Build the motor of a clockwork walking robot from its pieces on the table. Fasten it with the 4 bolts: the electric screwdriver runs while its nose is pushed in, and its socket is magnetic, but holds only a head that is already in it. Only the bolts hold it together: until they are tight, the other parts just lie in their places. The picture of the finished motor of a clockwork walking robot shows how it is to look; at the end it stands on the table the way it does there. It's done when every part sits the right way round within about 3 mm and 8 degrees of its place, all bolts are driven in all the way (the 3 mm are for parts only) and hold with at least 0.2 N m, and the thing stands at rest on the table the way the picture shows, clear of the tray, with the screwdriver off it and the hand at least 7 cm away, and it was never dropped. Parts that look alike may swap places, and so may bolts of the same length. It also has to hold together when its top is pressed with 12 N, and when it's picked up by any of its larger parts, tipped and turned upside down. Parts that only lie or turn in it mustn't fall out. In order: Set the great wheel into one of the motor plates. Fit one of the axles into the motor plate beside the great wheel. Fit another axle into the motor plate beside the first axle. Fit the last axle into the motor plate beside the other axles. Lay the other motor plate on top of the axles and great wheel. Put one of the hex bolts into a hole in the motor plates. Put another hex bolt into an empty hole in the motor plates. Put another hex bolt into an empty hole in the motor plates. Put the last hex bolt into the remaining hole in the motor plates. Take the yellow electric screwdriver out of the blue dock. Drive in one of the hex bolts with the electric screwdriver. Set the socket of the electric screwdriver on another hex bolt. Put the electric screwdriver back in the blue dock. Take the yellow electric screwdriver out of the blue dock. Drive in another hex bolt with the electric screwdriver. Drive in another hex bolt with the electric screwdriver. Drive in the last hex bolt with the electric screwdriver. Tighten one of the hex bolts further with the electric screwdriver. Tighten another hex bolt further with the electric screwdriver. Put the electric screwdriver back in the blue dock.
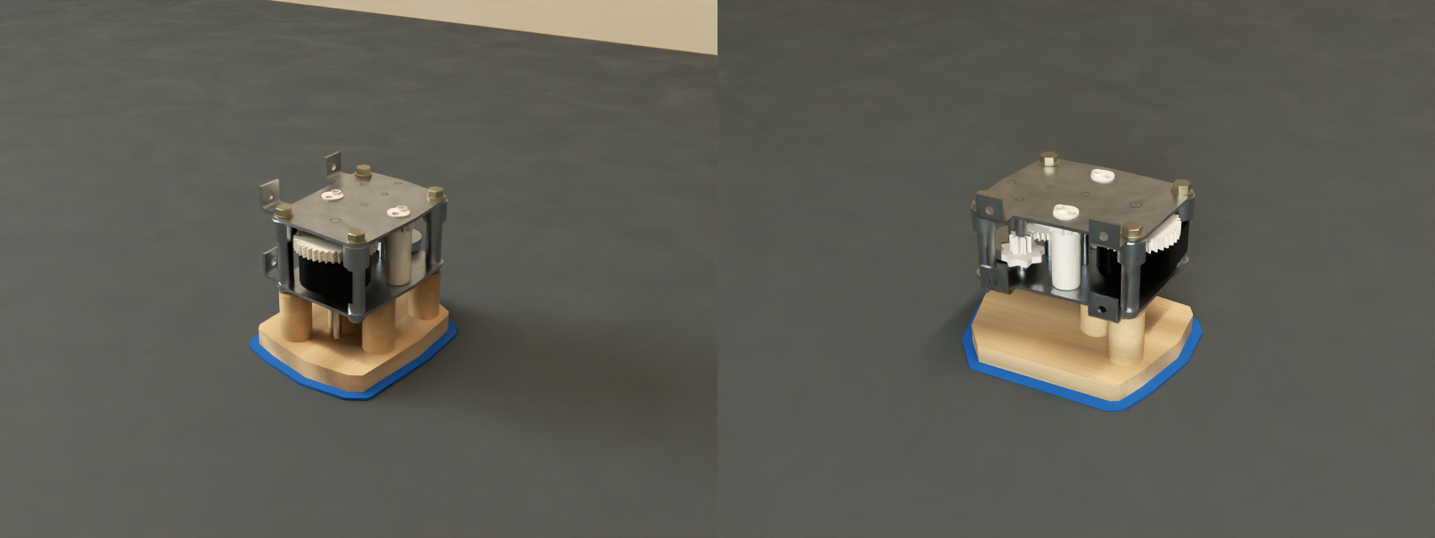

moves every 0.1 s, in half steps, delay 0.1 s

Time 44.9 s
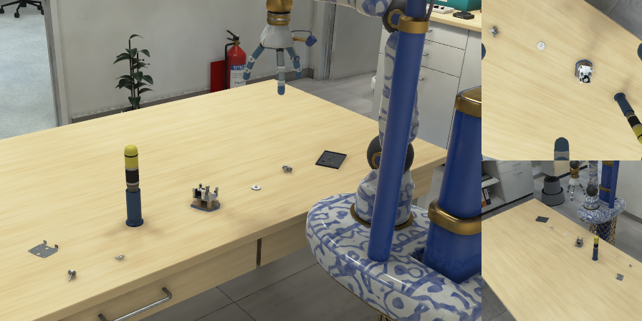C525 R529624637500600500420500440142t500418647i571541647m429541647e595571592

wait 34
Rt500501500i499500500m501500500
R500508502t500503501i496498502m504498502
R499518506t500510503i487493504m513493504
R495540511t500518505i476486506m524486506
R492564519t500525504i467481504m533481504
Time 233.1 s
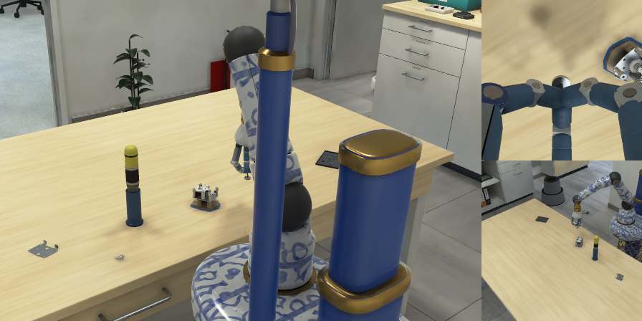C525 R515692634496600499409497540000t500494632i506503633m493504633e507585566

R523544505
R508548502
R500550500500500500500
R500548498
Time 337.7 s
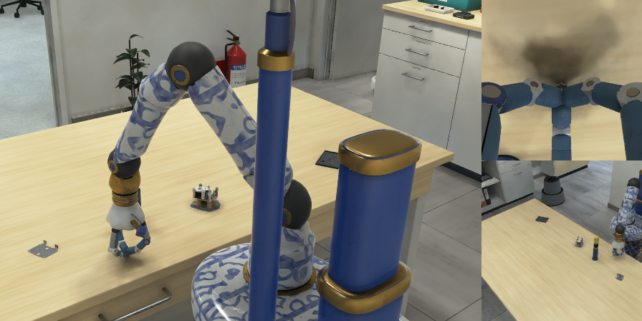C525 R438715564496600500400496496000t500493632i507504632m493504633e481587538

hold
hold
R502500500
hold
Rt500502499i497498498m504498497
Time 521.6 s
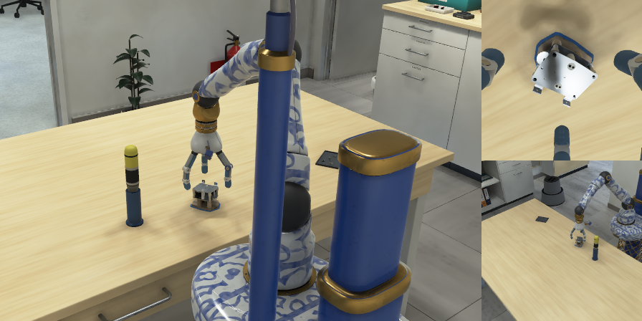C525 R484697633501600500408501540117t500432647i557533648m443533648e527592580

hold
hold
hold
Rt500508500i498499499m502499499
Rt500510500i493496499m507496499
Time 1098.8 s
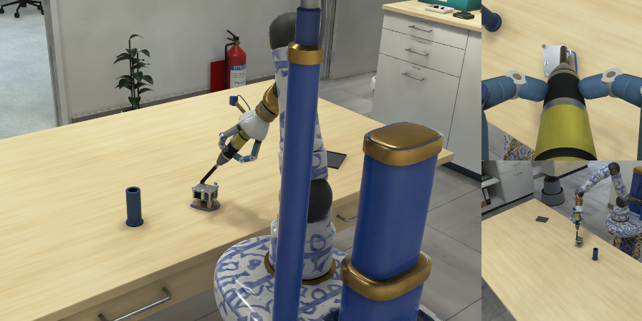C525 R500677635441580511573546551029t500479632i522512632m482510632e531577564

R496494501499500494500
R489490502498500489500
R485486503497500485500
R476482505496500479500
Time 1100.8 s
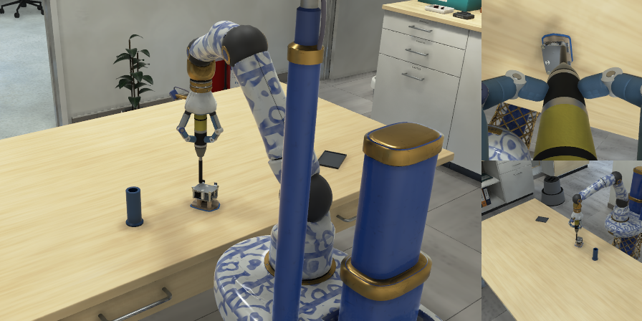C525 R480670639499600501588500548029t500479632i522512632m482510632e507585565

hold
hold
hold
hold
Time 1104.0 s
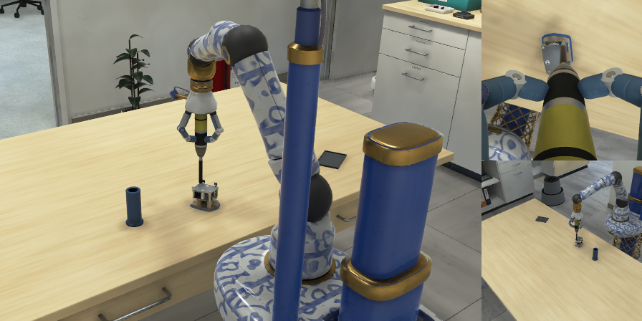C525 R480670639499600500588500548029t500479632i522512632m482510632e507585565

hold
hold
hold
hold
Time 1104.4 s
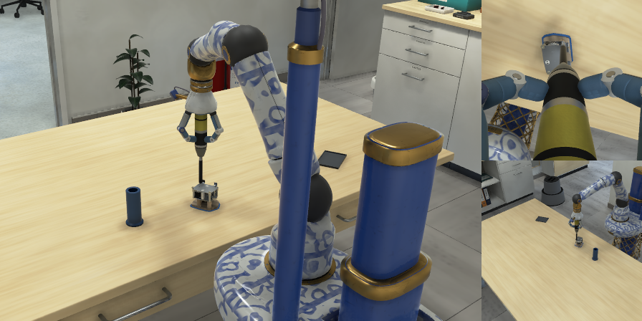C525 R480670639499600500588500548029t500479632i522512632m482510632e507585565

hold
hold
hold
hold
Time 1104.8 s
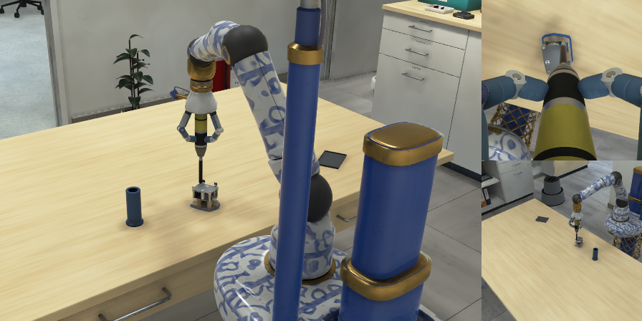C525 R480670639499600500588500548029t500479632i522512632m482510632e507585565

hold
hold
hold
hold
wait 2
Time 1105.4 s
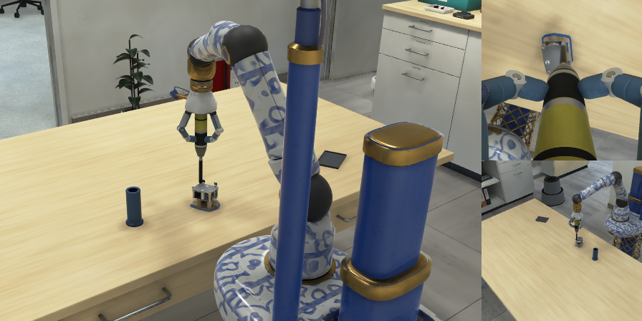C525 R480670639499600500588500548029t500479632i522512632m482510632e507585565

hold
hold
hold
hold
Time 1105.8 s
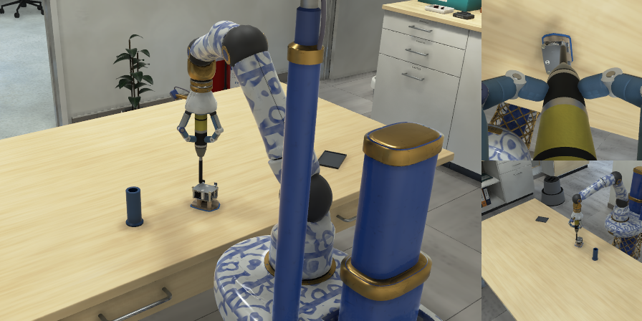C525 R480670639499600500588500548029t500479632i522512632m482510632e507585565

hold
hold
hold
hold
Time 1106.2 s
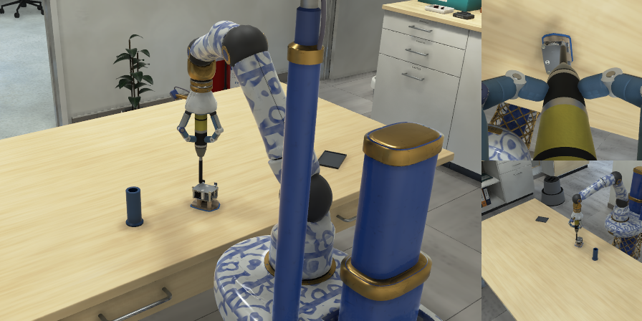C525 R480670639499600500588500548029t500479632i522512632m482510632e507585565

hold
hold
hold
hold
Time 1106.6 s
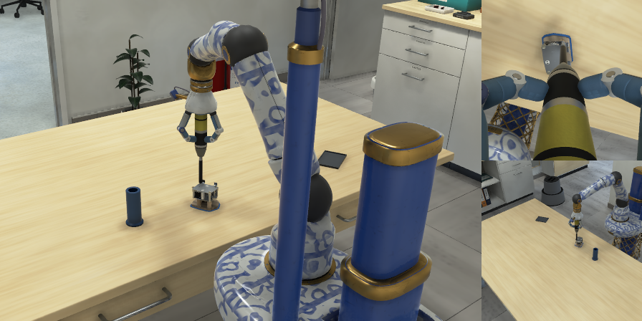C525 R480670639499600500588500548029t500479632i522512632m482510632e507585565

hold
hold
Rt500515489
hold
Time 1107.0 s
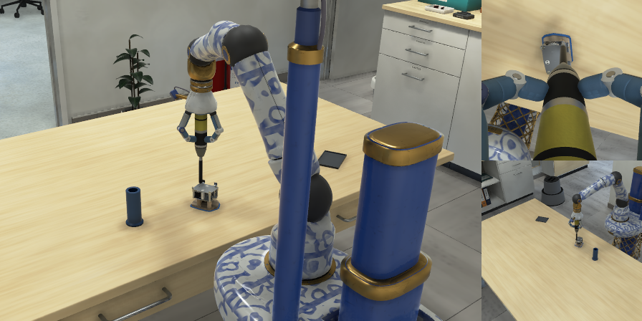C525 R480670639499600500588500548029t500479632i522512632m482510632e507585565

hold
hold
hold
hold
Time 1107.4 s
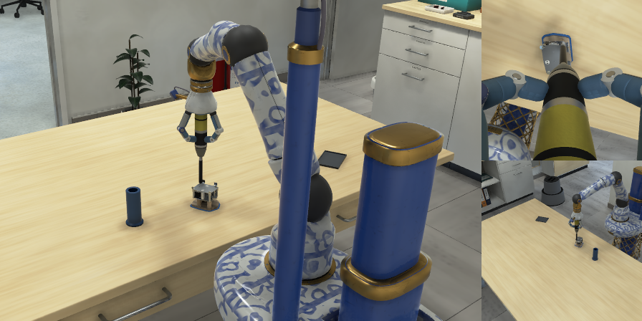C525 R480670639499600500588500548029t500478632i522512632m482510632e507585565

hold
hold
hold
hold
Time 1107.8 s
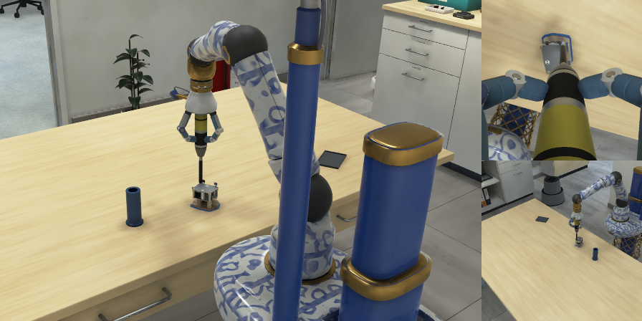C525 R480670639499600500588500548029t500478632i522512632m482510632e507585565

hold
hold
hold
hold
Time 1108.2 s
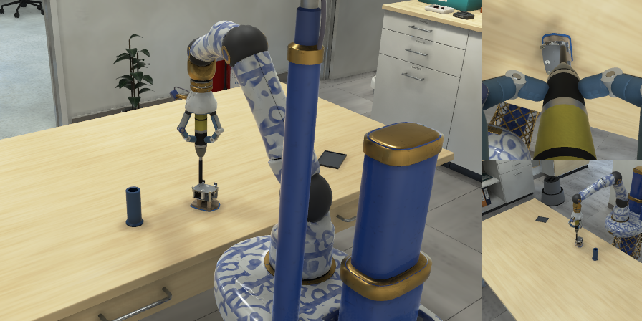C525 R480670639499600500588500548029t500478632i522512632m482510632e507585565

hold
hold
hold
hold
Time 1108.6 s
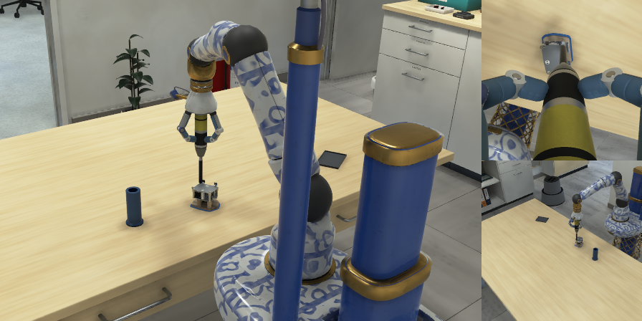C525 R480670639499600500588500548029t500478632i522512632m482510632e507585565

hold
hold
hold
hold
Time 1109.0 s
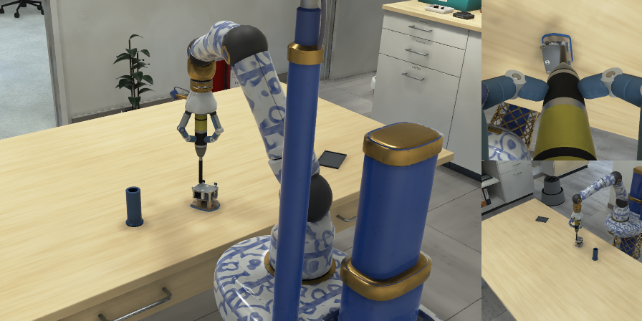C525 R480670639499600500588500548029t500478632i522512632m482510632e507585565

hold
hold
hold
hold
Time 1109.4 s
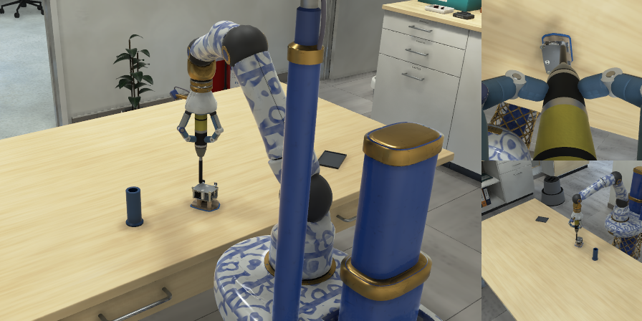C525 R480670639499600500588500548029t500478632i522512632m482510632e507585565

hold
hold
hold
hold
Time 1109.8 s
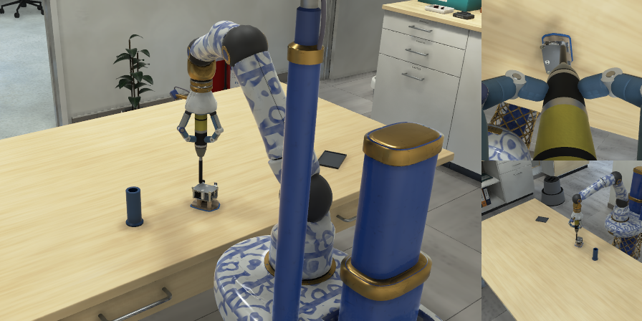C525 R480670639499600500588500548029t500478632i522512632m482510632e507585565

hold
hold
hold
hold
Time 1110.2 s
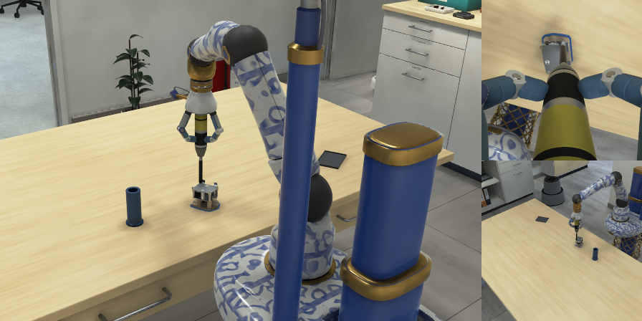C525 R480670639499600500588500548029t500478632i522512632m482510632e507585565

hold
hold
hold
hold
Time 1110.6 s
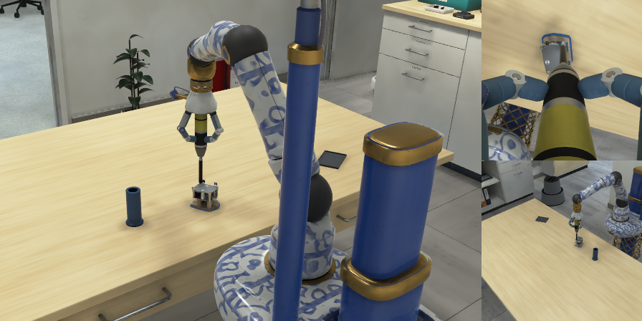C525 R480670639499600500588500548029t500478632i522512632m482510632e507585565

R498498498
Rm518488486
R500500500
hold
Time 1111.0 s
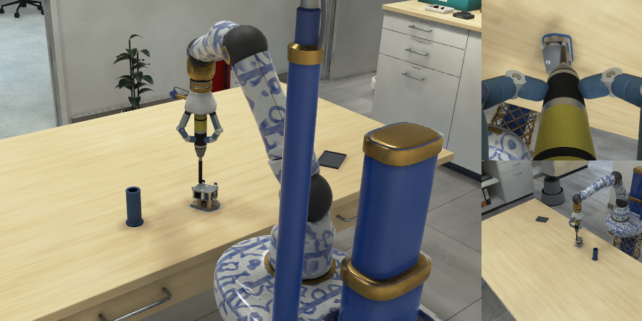C525 R480670639499600500588500548029t500478632i522512632m482510632e507584565

hold
hold
hold
hold
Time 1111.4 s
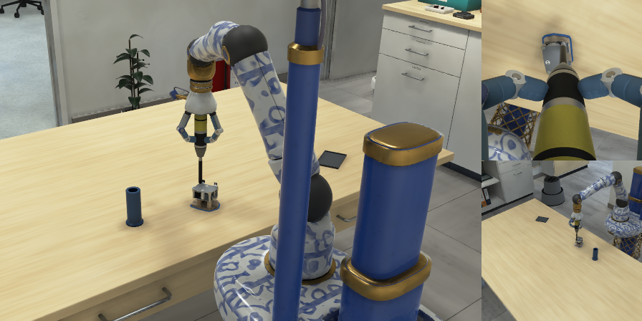C525 R480670639499600500588500548029t500478632i522512632m482509632e507585565

hold
hold
hold
hold
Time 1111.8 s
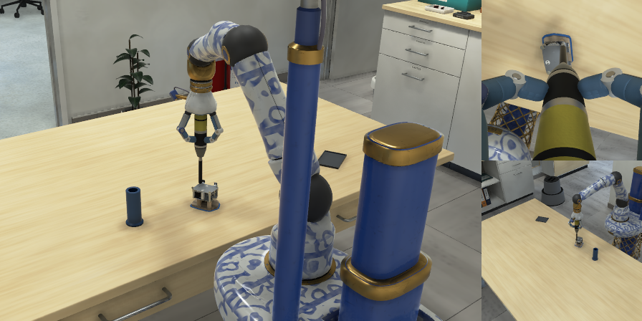C525 R480670639499600500588500548029t500478632i522512632m482509632e507585565

hold
hold
hold
Rm518489486
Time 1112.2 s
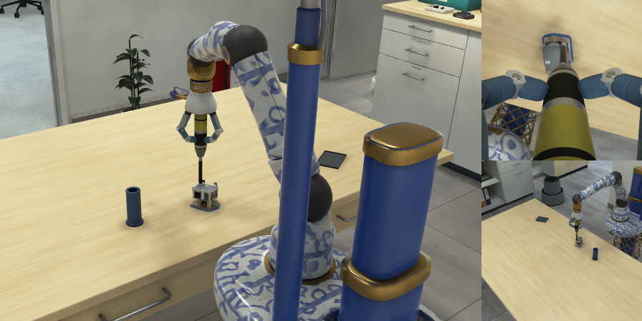C525 R480670639499600500588500548029t500478632i522512632m482509632e507585565

hold
hold
hold
hold
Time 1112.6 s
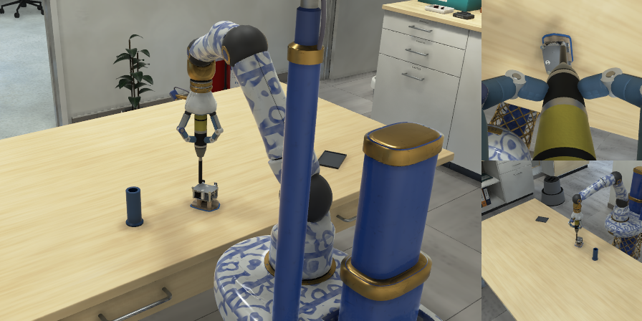C525 R480670639499600500588500548029t500478632i522512632m482510632e507585565

hold
hold
hold
hold
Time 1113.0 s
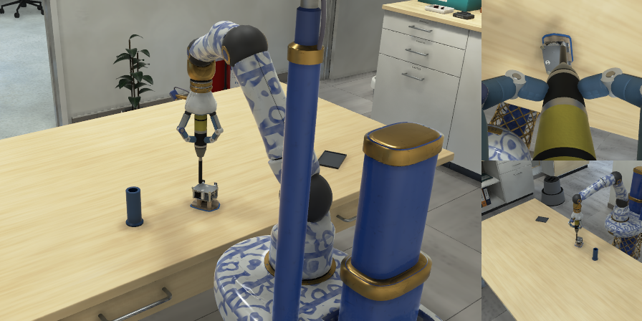C525 R480670639499600500588500548029t500478632i522512632m482510632e507585565

hold
hold
hold
hold
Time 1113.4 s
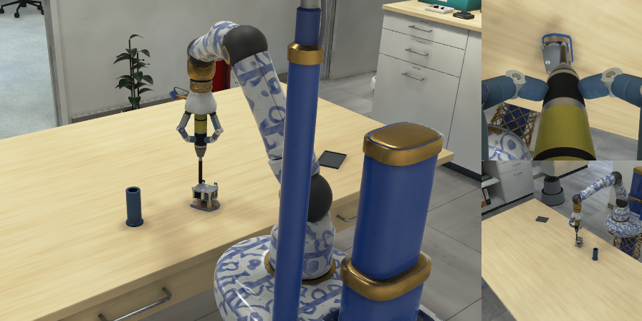C525 R480670639499600500588500548029t500478632i522512632m482510632e507585565

hold
hold
R500500500
R500504500
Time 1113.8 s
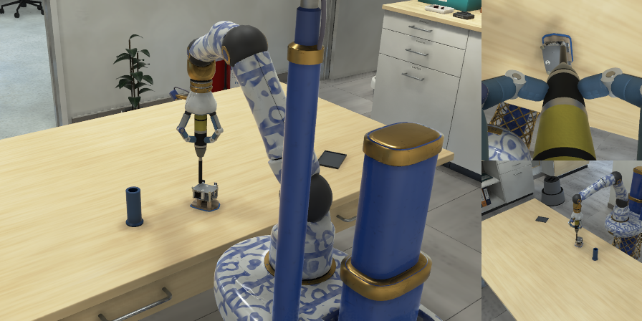C525 R480670639499600500588500548029t500478632i522512632m482510632e507585565

R500506500
R500506500
R500506500
R500506500
